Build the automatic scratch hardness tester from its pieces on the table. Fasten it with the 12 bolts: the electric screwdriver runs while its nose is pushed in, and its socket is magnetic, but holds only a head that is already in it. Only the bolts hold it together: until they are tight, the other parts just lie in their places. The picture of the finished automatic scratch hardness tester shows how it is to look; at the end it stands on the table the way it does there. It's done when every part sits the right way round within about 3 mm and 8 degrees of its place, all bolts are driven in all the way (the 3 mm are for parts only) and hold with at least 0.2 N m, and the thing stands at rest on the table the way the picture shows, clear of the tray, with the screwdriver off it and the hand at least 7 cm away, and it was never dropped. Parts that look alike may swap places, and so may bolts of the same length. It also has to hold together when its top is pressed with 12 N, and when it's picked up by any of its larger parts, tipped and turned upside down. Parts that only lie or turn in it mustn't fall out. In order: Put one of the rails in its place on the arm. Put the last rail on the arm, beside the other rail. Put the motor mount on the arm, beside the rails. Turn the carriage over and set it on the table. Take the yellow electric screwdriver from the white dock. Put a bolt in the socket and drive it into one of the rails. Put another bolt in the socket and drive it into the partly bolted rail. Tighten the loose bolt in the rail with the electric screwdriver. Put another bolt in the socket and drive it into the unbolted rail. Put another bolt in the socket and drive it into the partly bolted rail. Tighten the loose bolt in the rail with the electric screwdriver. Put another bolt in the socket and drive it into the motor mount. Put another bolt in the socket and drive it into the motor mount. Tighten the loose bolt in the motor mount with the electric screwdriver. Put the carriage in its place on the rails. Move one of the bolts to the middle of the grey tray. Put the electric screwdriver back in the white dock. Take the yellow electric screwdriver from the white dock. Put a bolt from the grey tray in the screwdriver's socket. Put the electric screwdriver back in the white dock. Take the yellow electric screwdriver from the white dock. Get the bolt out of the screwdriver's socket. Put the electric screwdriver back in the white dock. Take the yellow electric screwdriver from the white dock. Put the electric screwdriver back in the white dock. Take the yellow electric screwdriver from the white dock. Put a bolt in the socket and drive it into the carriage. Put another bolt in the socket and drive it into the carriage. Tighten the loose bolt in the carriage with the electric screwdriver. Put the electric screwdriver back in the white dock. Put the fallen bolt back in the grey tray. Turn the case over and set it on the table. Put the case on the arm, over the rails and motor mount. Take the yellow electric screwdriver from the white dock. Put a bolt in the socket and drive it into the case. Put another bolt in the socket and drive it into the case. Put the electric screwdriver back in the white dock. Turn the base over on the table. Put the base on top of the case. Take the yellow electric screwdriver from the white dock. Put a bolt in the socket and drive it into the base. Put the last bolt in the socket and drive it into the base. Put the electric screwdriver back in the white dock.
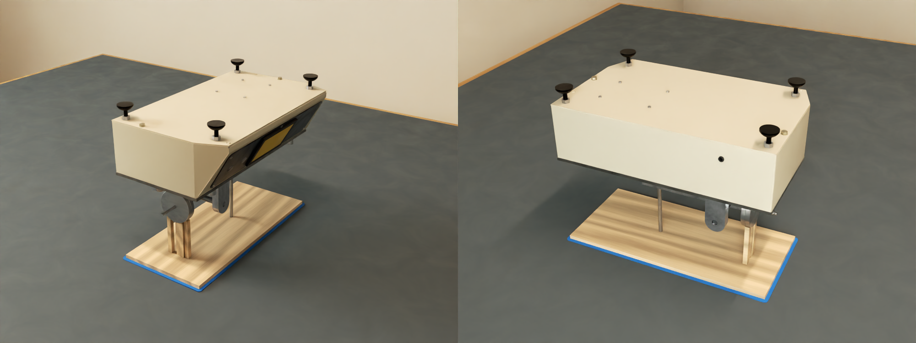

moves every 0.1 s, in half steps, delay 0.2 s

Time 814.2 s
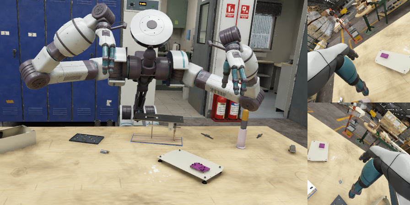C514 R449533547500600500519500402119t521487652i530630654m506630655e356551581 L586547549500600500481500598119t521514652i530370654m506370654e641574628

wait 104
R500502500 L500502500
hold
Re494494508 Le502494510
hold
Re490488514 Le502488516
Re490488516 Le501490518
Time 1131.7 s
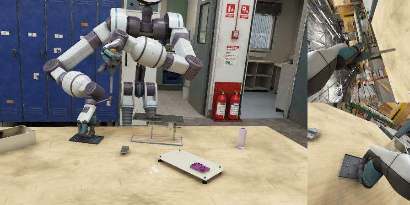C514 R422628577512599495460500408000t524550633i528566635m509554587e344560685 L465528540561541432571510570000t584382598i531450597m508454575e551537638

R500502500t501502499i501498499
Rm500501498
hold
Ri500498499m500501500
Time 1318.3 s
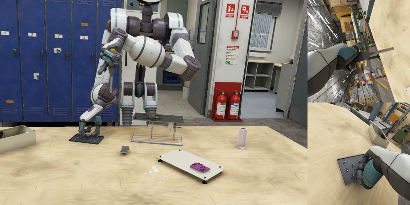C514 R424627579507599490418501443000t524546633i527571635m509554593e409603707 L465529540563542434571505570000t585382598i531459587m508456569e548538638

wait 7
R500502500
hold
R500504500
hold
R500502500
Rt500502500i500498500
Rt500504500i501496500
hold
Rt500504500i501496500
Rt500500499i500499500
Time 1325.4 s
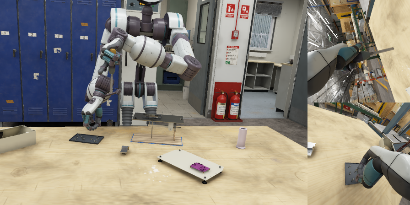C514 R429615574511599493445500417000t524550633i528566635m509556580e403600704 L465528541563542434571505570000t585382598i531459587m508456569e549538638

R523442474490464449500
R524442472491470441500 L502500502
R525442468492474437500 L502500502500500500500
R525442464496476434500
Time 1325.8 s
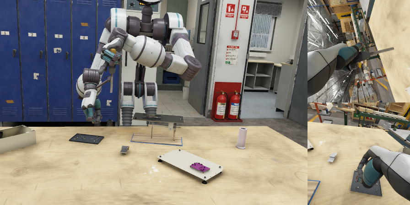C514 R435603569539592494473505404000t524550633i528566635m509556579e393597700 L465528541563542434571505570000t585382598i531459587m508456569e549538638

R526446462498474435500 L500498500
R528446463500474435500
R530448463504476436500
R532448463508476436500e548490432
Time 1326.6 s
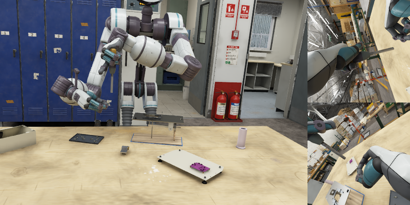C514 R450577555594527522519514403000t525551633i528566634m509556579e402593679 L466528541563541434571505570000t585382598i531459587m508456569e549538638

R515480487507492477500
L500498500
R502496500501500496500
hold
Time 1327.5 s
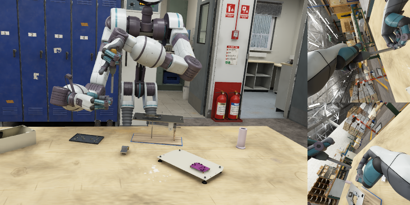C514 R455571551594501533533514407000t525551633i528566634m509556579e410590669 L466528541563541434571505570000t585382598i531459587m508456569e549538638

hold
hold
hold
Ri500497499
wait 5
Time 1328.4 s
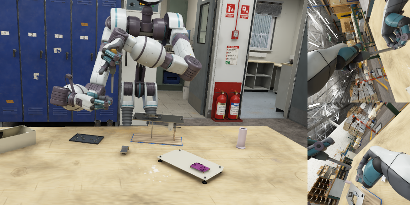C514 R455571551594501533533514407000t524550633i528566635m509556579e410590669 L466528541563541434571505570000t585382598i531459587m508456569e549538638

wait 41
Rt501505497i501496498
R500496500t501507496i501494497
R500490502t501508496
R500486502
R500484502
R498482502
R498484502
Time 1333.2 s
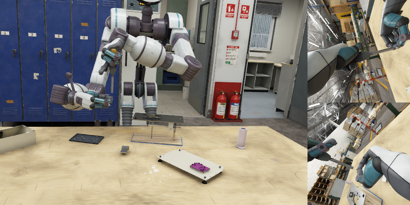C514 R455569551594501533533514406000t524551633i528566635m509556579e410590669 L466528540563541434571505570000t585382598i531459587m508456569e549538638

R500488502
R500492502
R500494502
R498496500
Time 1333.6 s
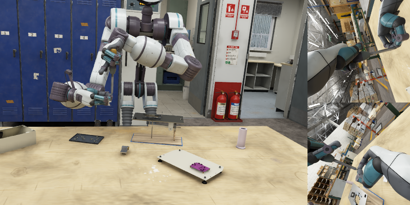C514 R454566552594501533533514407000t524551633i528566635m509556579e409589668 L466528540563541434571505570000t585382598i531459587m508456569e549538638

R498496500
hold
hold
R500498502
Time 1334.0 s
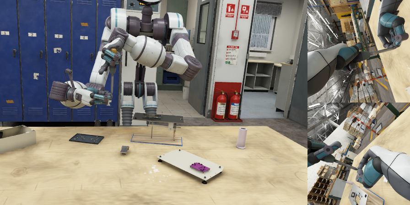C514 R454565552594501533533514407000t524551633i528566635m509556579e409589668 L466528541563542434571505570000t584382598i531459587m508456569e549538638

R499498504
R501498504
R504496501
R504496499
R505498497
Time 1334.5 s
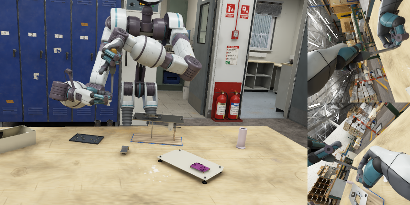C514 R454565552594501533533514406000t523551633i528566635m509556579e409590669 L466528541562542434571505570000t584382598i531459587m508456569e549538638

R503498496
R501498496
R496498497
R496498499
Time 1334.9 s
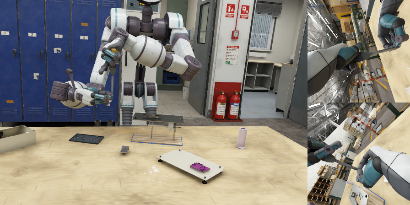C514 R455565552594501533533514407000t523551633i528566635m509556579e410589668 L466528541562542434571505570000t584382598i531459587m508456569e549538638

R496498501
R497498504
hold
hold
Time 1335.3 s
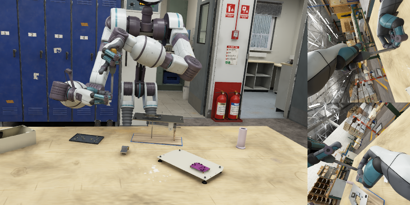C514 R454565551594501533533514407000t523551633i528566635m509556579e409589668 L466528541562542434571505570000t584382598i531459587m508456569e549538638

R502498500
hold
Rt503508495
hold
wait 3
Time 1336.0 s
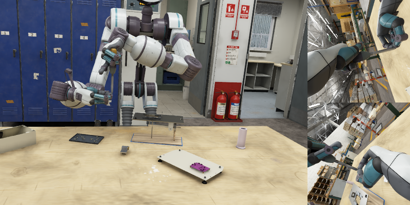C514 R454565552594501533533514407000t524551633i528566635m509556579e409589668 L466528541562542434571505570000t584382598i531459587m508456569e549538638

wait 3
Rt502507496i501495498
R500498500499500496500t502505497i500497499
R502500500498500487500t502504497i500498499
R504506499498498481500t502504498i500499500e518506503
R504512499498498477500t502503498e507504505 Le505494497
R502520498498500481500m500500502
R500526500t501502498i500499500m500499503
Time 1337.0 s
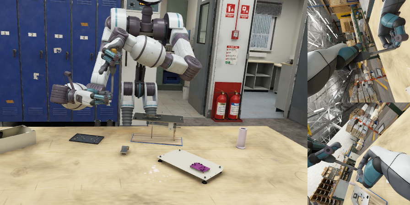C514 R454565552594494534534510407000t524551633i528566635m509556579e412590668 L466528541562542434571505570000t584382598i531459587m508456569e549538638

R502526500501500496500m500499504
R500518500
R500508500t500502499m500500503
hold
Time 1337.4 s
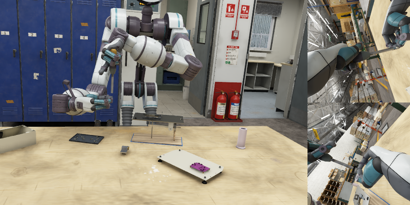C514 R455569551593486534535506406000t525550633i528566635m509555582e413591669 L466529541563541434571505570000t584382598i531459587m508456569e550537638

R500502502i500500501m500500502
hold
Ri500500499m500500501
Ri500499499m500500501
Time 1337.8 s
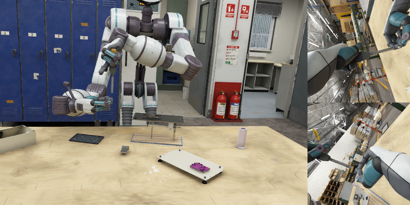C514 R455570551593485534535507407000t525550633i528566635m509555584e413591669 L466528540563541434571505570000t584382598i531459587m508456569e550537638

Ri500498499
Rm500500501
hold
hold
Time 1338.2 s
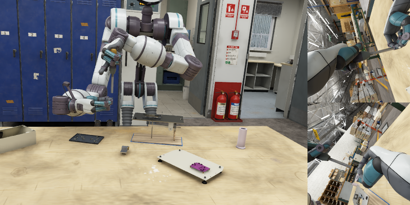C514 R455570552593486534535507407000t525551633i527567636m509555586e413591669 L466528540563541434571505570000t584382598i531459587m508456569e550537638

hold
hold
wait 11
Rt500501500
hold
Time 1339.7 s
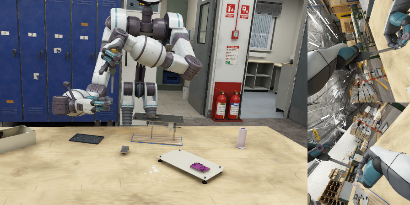C514 R455570552593486534535507407000t525551633i527567636m509555586e413591669 L466528541563541434571505570000t584382598i531459587m508456569e550537638

hold
hold
hold
hold
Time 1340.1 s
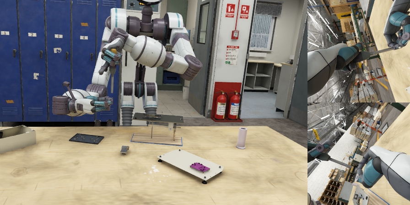C514 R455570552593486534535507407000t525550633i528566636m509555586e413591669 L466528541563541434571505570000t584382598i531459587m508456569e550537638

hold
hold
hold
Ri501498498
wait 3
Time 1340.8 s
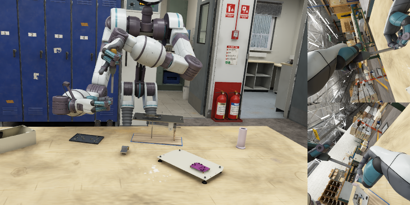C514 R455570552593486534535507407000t524550633i528566636m509555586e413591669 L466528541563541434571505570000t584382598i531459587m508456569e550537638

Ri500499500
hold
hold
hold
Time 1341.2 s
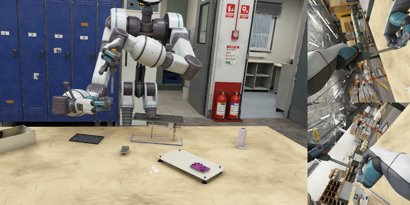C514 R455570552593486534535507407000t525550633i528566635m509555586e413591669 L466528541563541434571505570000t584382598i531459587m508456569e550537638

hold
hold
hold
hold
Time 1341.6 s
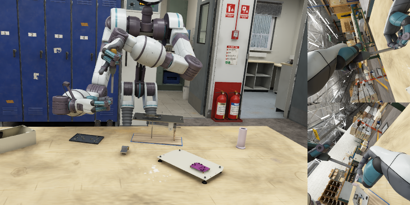C514 R455570552593486534535507407000t524550633i528566635m509555586e413591669 L466528541563541434571505570000t584382598i531459587m508456569e550537638

hold
Rt500502499
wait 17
R500498500t500504498i500497498
R500494500
R500488502
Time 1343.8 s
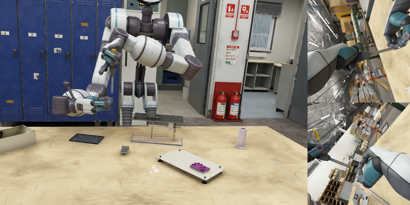C514 R455570552593486534535507407000t524551633i528566635m509555586e413591669 L466528541563541434571505570000t584382598i531459587m508456569e550537638

R500482502
R498480502
R498480500
R498486500
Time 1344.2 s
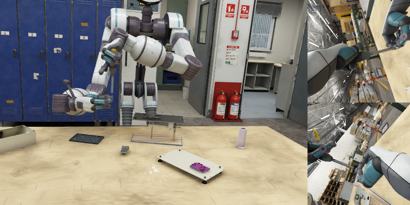C514 R455568552593486534535507407000t524551633i528566635m509555586e413591669 L466528540563541434571505570000t584382598i531459587m508456569e550537638

R500490500
R500494502
R500496502
R500496500
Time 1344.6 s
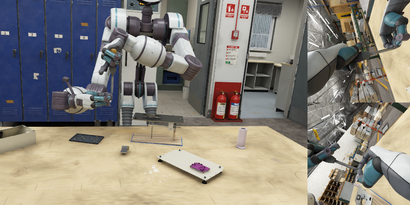C514 R454565552593486534535507407000t524551633i528566635m509555586e412590669 L466528540563541434571505570000t584382598i531459587m508456569e550537638

hold
R498496500
R498498502
R499498504
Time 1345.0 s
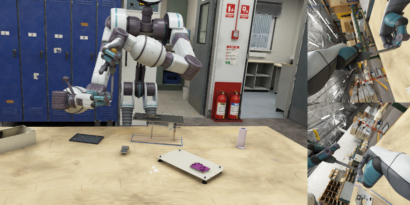C514 R454565552593486534535507407000t524551633i528566635m509555586e412590669 L466528541563542434571505570000t584382598i531459587m508456569e550537638

hold
R502496502
R502496500
R504496499
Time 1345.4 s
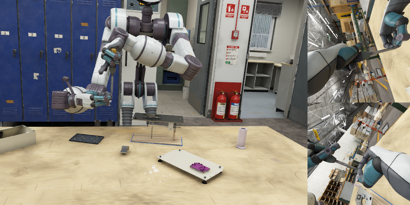C514 R454564552593485534535507407000t524551633i528566635m509555586e412591669 L466528541562542434571505570000t584382598i531459587m508456569e550537638

hold
R501498496
R499498496
hold
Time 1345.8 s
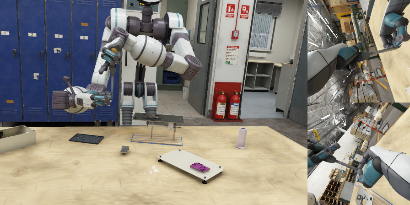C514 R455564552593485534535507407000t524551633i528566635m509555586e412591669 L466528541562542434571505570000t584382598i531459587m508456569e550537638

R498498500
R498498502
R497498504i500497499
R499498504
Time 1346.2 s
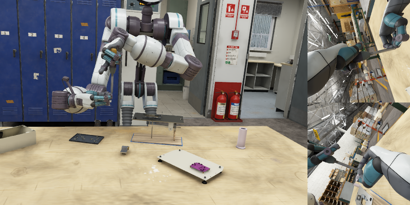C514 R454564551593485534535507407000t524551633i528566635m509555586e412590669 L466528541562542434571505570000t584382598i531459587m508456569e550537638

hold
R502496500t501503498
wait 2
R500498500
hold
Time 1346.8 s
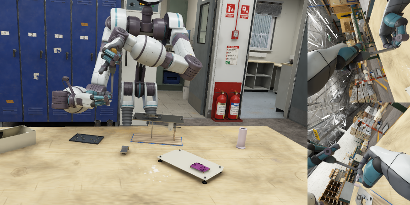C514 R454564552593485534535507407000t524551633i528566635m509555586e412590669 L466528541562543434571505570000t584382598i531459587m508456569e550537638

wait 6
R500496500
R500494502
hold
R500494502
hold
hold
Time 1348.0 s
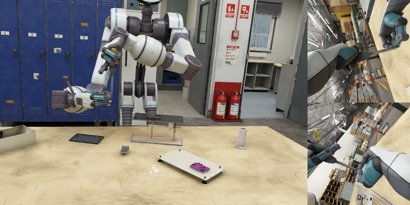C514 R454564552593485534535507407000t524551633i528566635m509555586e412590669 L466528541562543434571505570000t584382598i531459587m507456569e550537638

R500496500
R500494500i501497498m500500499
Rt501504498i501496498
hold
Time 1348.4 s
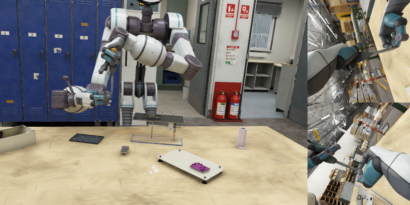C514 R454564552593485534535507407000t524551633i528566635m509555586e412590669 L466528541562543434571505570000t584382598i531459587m507456569e550537638

R502494500t501505498m500500499
Ri501494497m500500498
Rt501506497
R502496502i501493496m500500497
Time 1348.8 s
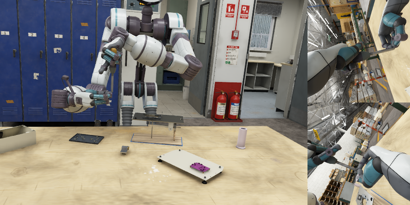C514 R454563552593485534535507407000t524551633i528566636m509555585e412590669 L466528541562543434571505570000t585382598i531459587m507456569e550537638

hold
R500494500t502507496i502492495m500501497
R500494500
Ri502491495m500501498
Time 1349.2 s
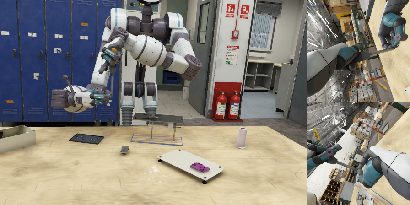C514 R454563552593485534535507407000t523551633i528566636m509555582e412590669 L466528541562543434571504570000t585382598i531459587m507456569e550537638

hold
Rm500500499
Rt502505498i501492496
Rt501502499i500495497m500500501
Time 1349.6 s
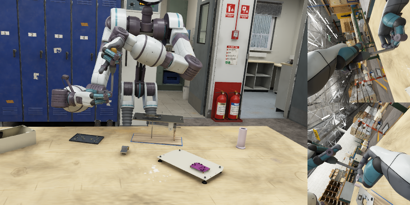C514 R454562552593485534535507407000t523552632i528566636m509556580e412590669 L466528541562543434571505570000t584382598i531459587m507456569e550537638

Rt501502500i500496498m500499503e468496506
Rm500499504
Rm500499504
R502498500i501496497m500500503
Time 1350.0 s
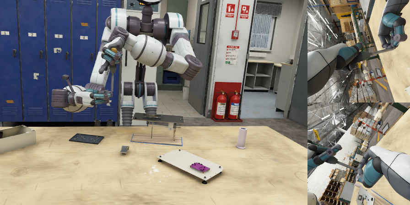C514 R454562552593486534535507407000t523552632i527566636m509555581e410590669 L466528541562543434571505570000t584382598i531459587m507456569e550537638

hold
Rm500500502
R502498500t501502499m500500501
R500502500
